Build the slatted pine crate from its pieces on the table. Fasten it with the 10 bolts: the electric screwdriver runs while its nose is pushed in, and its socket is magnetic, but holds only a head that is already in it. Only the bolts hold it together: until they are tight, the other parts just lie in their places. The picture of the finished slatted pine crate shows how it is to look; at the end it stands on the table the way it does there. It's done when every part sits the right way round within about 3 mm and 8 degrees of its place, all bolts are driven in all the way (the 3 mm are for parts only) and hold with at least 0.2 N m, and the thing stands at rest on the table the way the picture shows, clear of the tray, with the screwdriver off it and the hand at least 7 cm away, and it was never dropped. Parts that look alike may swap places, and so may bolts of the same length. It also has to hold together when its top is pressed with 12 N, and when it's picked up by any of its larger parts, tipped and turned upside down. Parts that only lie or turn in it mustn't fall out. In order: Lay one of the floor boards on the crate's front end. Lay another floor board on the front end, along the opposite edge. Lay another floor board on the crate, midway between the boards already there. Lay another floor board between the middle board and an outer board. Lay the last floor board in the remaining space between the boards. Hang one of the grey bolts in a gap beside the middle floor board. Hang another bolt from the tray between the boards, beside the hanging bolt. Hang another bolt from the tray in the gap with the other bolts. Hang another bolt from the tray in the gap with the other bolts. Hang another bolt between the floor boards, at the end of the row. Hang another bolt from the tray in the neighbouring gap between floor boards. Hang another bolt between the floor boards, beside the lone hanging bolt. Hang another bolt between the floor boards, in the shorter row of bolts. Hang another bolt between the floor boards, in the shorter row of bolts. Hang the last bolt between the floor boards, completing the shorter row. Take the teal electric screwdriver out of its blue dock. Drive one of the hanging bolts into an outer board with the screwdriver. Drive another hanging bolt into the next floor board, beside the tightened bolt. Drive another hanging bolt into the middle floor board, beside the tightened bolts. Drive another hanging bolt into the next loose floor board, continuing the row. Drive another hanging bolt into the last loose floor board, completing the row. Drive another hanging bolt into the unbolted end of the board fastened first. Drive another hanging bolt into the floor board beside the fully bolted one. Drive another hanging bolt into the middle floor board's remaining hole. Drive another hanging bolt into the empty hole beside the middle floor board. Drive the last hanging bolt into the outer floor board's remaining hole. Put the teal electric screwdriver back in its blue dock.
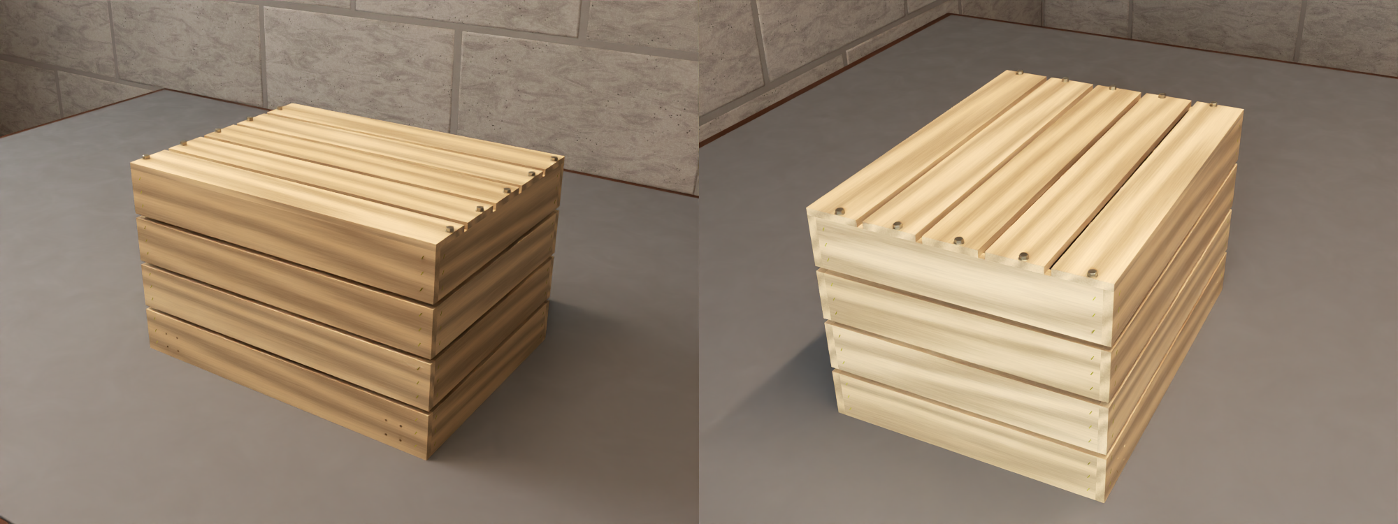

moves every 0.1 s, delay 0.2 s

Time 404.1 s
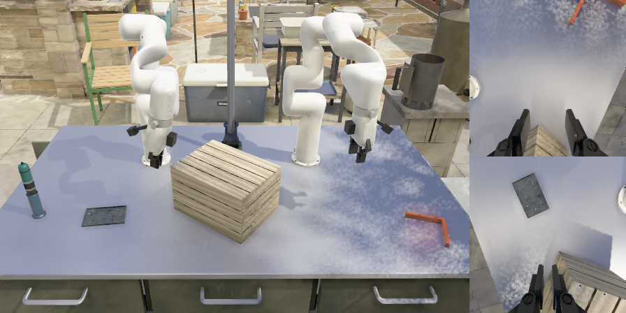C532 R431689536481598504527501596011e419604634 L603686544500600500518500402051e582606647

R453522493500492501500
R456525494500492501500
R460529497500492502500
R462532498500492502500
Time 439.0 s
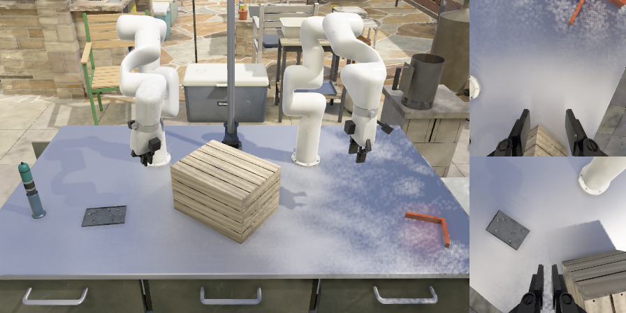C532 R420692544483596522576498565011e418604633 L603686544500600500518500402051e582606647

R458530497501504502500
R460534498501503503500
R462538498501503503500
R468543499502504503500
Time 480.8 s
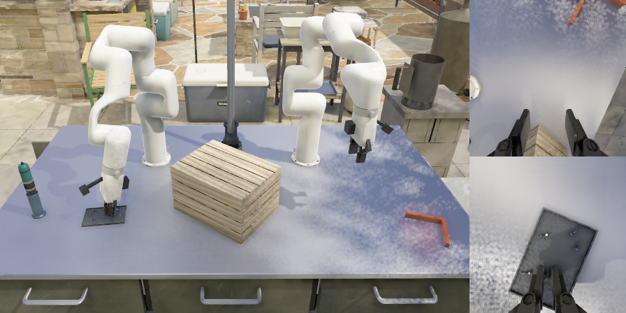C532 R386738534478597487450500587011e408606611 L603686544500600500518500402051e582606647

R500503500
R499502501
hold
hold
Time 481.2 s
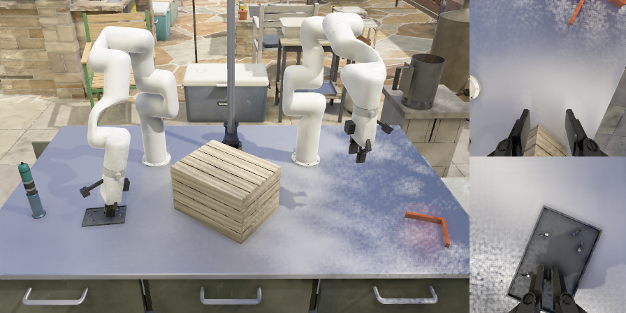C532 R386740534478597487450500587011e408606609 L603686544500600500518500402051e582606647

R500501500
R500501500500499500494
R500501500500499500494
R500501500500500500494
R500501500500500500493
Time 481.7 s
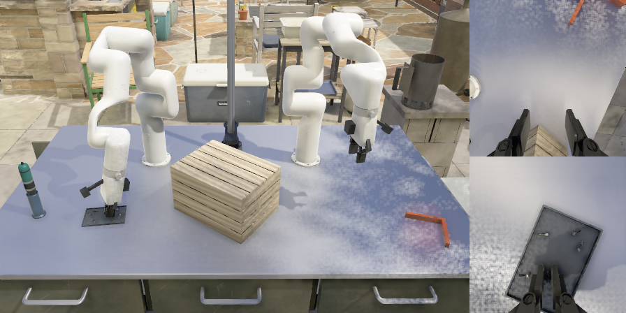C532 R386740534478597487449500586009e408606609 L603686544500600500518500402051e582606647

hold
hold
hold
hold
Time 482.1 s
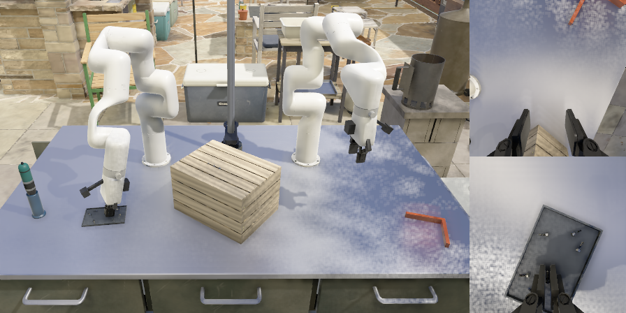C532 R386740534478597487449500586006e408606608 L603686544500600500518500402051e582606647

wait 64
R500500500
R500494500
R500484500500502500500
R502468500499507499500
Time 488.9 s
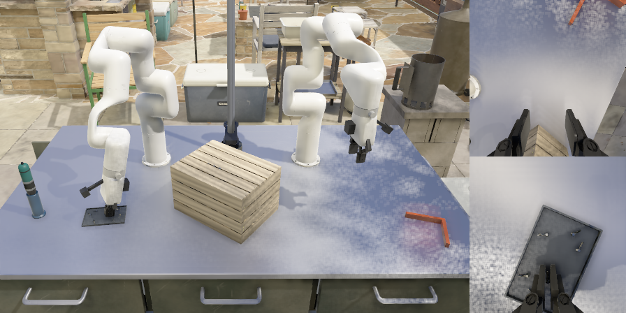C532 R386740534478597487449500586006e408606609 L603686544500600500518500402051e582606647

R508458502500512498500
R517451503500515498500
R526449506500516497500
R531452507501516497500
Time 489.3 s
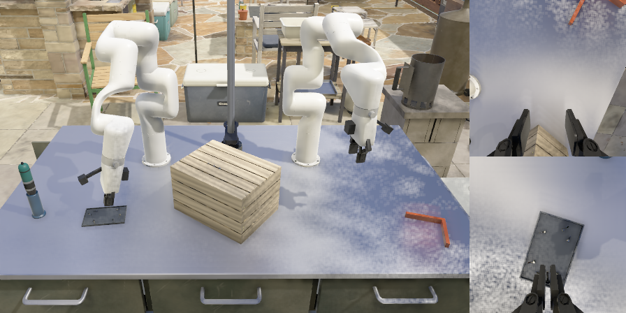C532 R388725535478597489461502592006e411604620 L603686544500600500518500402051e582606647

R535457508501517497500
R539460508501517498500
R541461508501517498500e508504520
R544465510502517498500
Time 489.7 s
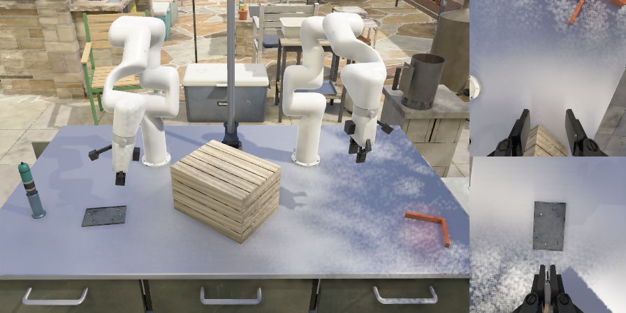C532 R402705538480598493485504599006e416604638 L603686544500600500518500402051e582606647

R546467511501517498500
R550470513501517498500
R550474513501517498500
R552480512502517499500
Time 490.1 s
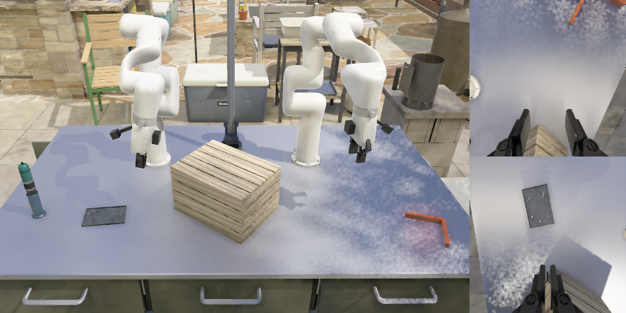C532 R421690542482598498510504599006e419606646 L603686544500600500518500402051e582606647

R553483511502517499500
R553486512501517499500
R553489512501517499500
R553498513502516500500
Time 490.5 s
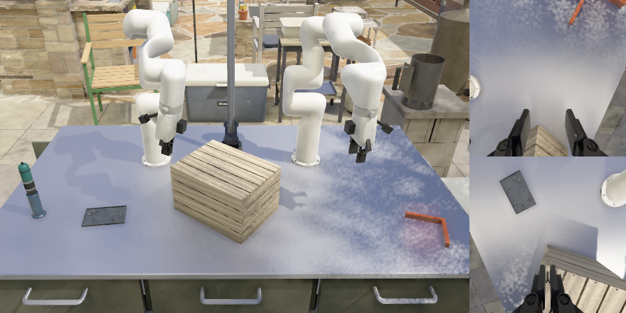C532 R444682548484599504535502594006e420605646 L603686544500600500518500402051e582606647

R550508513501516500500
R537520510501514500500
R521525505501511499500
R509521502500507499500
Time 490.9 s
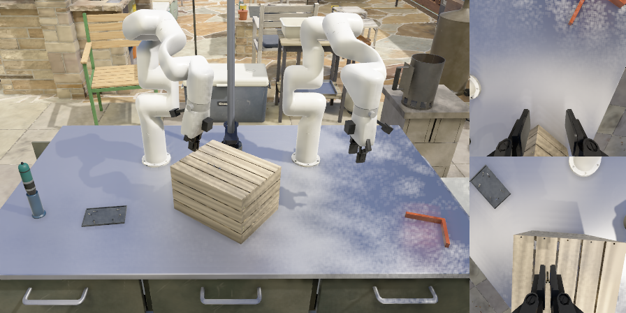C532 R466683553485599509557501582006e421604639 L603686544500600500517500402051e582606647

R503512500
R500505499
R499502499
hold
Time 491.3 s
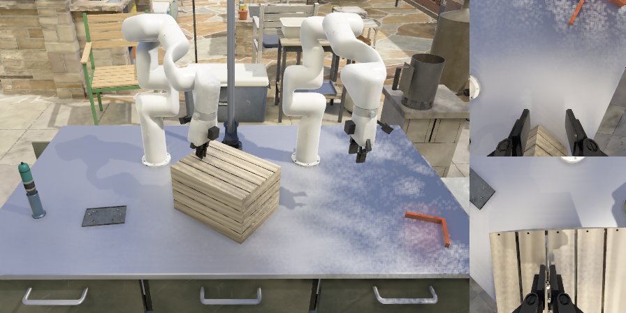C532 R470690554487599511563500577006e421604634 L603686544500600500518500402051e582606647

hold
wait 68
R500503500
R501507500
R501508500
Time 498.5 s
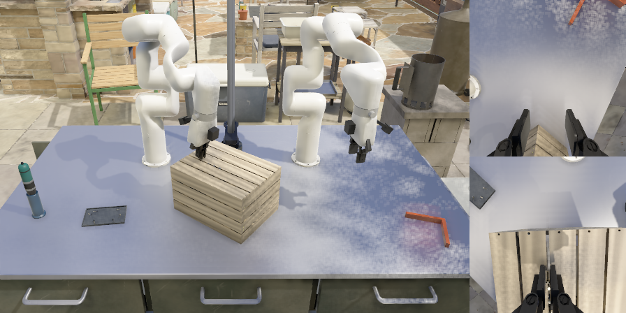C532 R469690554487599510563500577006e421604635 L603686544500600500518500402051e582606647

R501505500
R500503500
R500502500500500500514
R500501500500500500505
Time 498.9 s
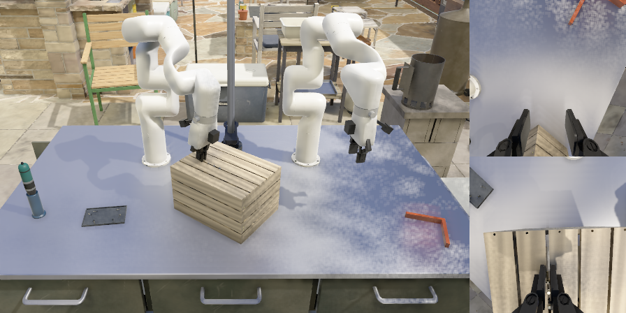C532 R470693554487599510563500577006e421604633 L603686544500600500518500402051e582606647

hold
hold
R500500500
hold
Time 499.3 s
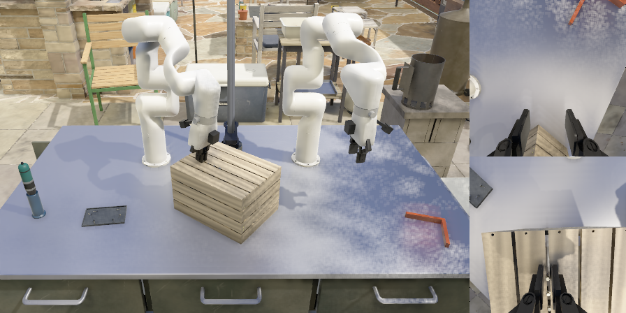C532 R470693554487599510563500577011e421604633 L603686544500600500518500402051e582606647

hold
hold
hold
hold
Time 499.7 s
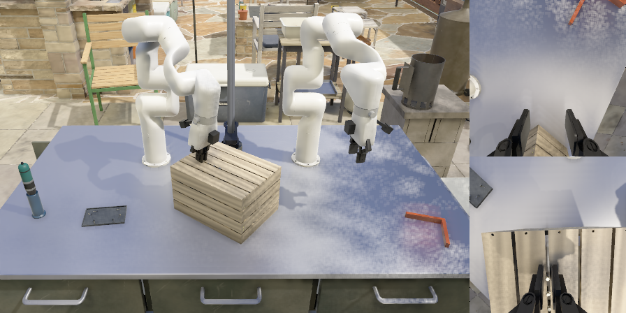C532 R470693554487599510563500577011e421604633 L603686544500600500518500402051e582606647

hold
hold
hold
hold
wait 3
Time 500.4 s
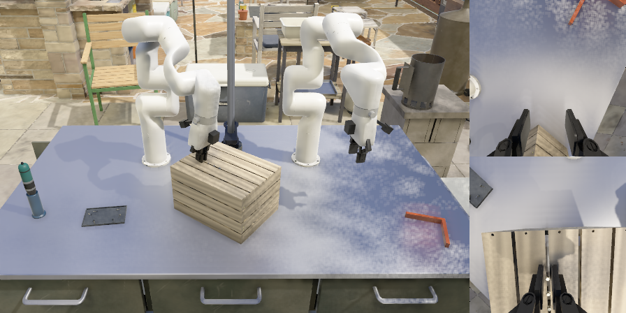C532 R470693554487599510563500577011e421604633 L603686544500600500518500402051e582606647

hold
hold
hold
hold
hold
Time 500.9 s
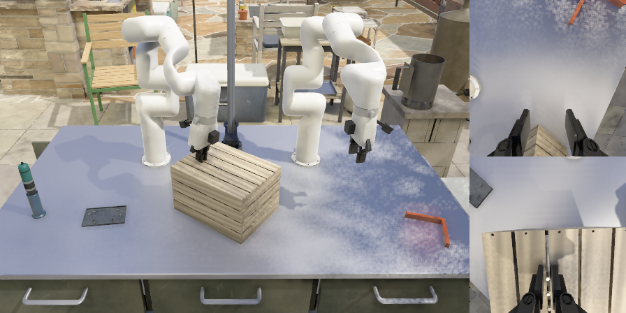C532 R470693554487599510563500577011e421604633 L603686544500600500518500402051e582606647

hold
hold
hold
hold
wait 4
